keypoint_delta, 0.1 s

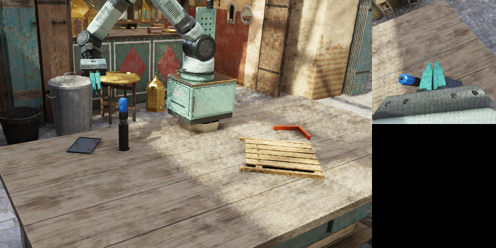R -318 389 1398, 25 67 -70, -94 0 -34, 6. Camera 645, 2 35 94, 100 -4 0

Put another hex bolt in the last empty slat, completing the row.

R553486470495531537508531538
